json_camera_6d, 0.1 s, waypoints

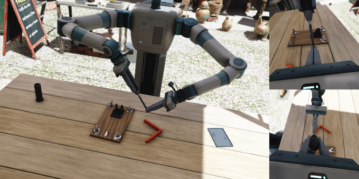R -1 -9 1395, 47 79 40, -24 54 -81, 33. L 77 116 1456, -82 39 43, 19 -53 83, 2. Base. Camera 982, 8 -84 -54
{"right": {"position": [-0.001, -0.009, 1.395], "rotation": [0.852, -0.283, -0.441, -0.236, 0.544, -0.805], "gripper": 0.033}, "left": {"position": [0.077, 0.116, 1.456], "rotation": [-0.548, -0.756, -0.357, 0.185, -0.526, 0.830], "gripper": 0.002}, "base": [0.000, 0.000, 0.000]}

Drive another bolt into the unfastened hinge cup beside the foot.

{"right": {"position": [0.016, -0.015, 1.387], "rotation": [0.903, -0.181, -0.389, -0.239, 0.539, -0.807], "gripper": 0.023}, "left": {"position": [0.078, 0.116, 1.456], "rotation": [-0.547, -0.757, -0.357, 0.185, -0.526, 0.830], "gripper": 0.000}, "base": [-0.001, 0.000, 0.000]}
